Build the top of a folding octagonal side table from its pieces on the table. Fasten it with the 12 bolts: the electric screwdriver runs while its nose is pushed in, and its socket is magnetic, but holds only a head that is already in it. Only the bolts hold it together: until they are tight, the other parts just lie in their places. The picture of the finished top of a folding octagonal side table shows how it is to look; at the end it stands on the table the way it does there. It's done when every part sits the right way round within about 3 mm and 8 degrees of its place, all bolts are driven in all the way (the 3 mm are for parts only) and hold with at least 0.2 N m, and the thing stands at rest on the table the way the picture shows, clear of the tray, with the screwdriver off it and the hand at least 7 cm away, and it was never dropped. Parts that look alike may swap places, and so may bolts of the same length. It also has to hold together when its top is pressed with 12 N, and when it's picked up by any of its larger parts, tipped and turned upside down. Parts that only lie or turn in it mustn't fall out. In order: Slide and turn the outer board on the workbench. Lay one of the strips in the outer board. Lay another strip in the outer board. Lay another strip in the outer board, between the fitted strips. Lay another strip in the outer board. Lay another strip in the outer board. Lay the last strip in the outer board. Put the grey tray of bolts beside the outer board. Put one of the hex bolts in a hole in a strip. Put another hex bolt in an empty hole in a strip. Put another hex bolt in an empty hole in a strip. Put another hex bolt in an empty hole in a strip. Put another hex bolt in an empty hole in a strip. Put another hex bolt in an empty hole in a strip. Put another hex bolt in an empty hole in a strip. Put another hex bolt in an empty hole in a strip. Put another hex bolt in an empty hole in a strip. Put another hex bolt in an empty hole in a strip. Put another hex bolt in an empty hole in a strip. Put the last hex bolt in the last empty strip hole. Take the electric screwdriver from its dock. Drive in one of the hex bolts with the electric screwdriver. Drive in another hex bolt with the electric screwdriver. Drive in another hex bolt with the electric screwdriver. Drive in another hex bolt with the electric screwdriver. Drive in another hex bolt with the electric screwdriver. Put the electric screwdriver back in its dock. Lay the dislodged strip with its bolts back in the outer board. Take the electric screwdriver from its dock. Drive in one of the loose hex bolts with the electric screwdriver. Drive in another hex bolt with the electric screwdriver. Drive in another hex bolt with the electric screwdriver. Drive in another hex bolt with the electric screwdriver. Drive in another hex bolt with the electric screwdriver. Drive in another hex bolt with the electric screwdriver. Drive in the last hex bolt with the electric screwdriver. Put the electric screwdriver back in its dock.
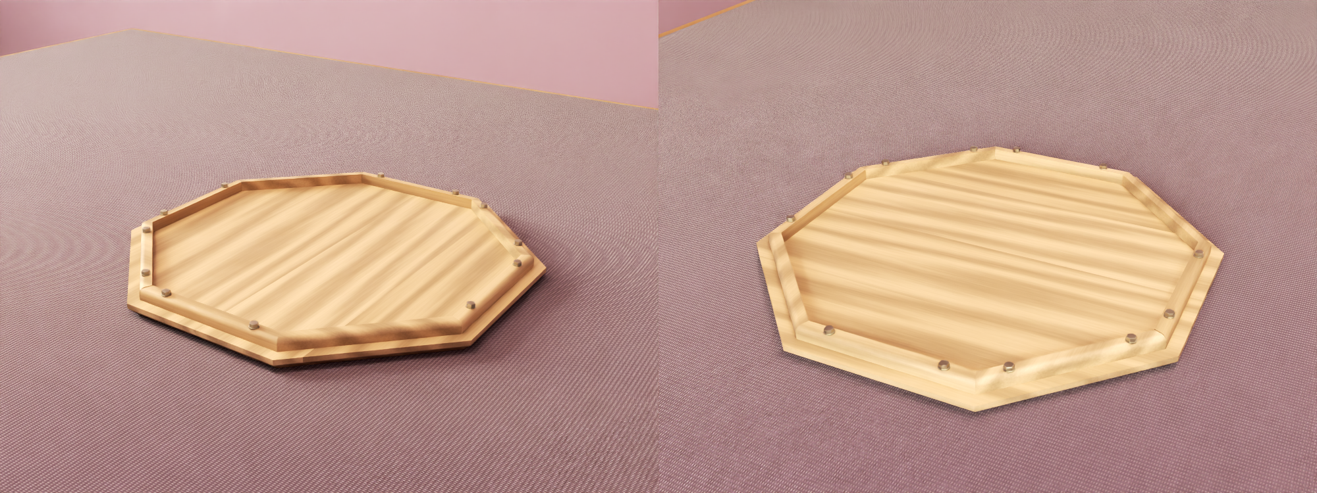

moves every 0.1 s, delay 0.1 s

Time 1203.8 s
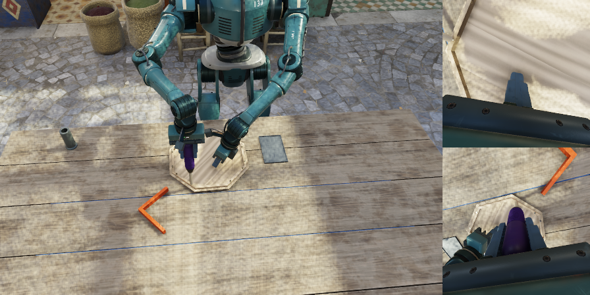C548 R473720439500600500401500490033e436671505 L495762463462593499539517590000e563682515

hold
hold
hold
hold
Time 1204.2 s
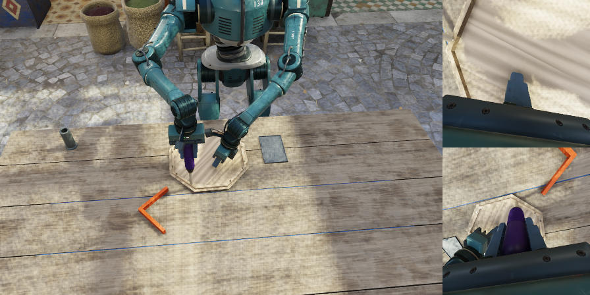C548 R473720439500600500401500490033e436671505 L495762463462593499539517590000e563682515

hold
hold
hold
hold
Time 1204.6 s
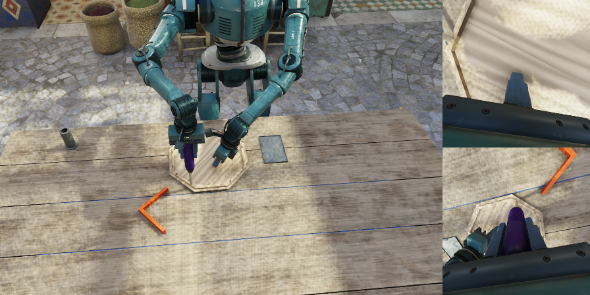C548 R473720439500600500401500490033e436671505 L495762463462593499539517590000e563682515

hold
hold
hold
hold
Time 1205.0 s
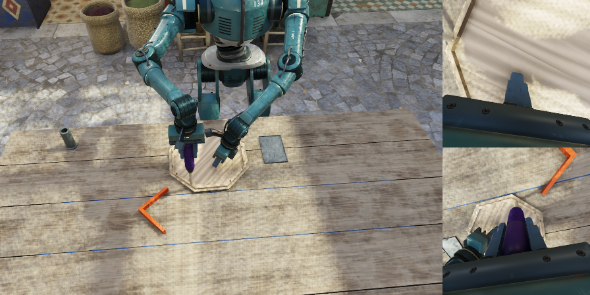C548 R473720439500600500401500490033e436671505 L495762463462593499539517590000e563682515

hold
hold
hold
hold
